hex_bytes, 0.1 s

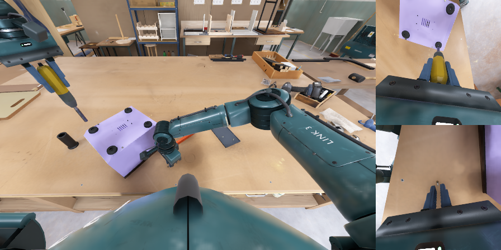R -80 519 267, -1 100 0, -68 -1 73, 11. L -383 183 339, 0 100 0, -56 0 -83, 29. Base. Head 0 46. Camera 544, 0 72 69, 100 0 0

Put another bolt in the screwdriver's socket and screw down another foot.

800803827800800800CF0800800800800800800FFB800800800800800
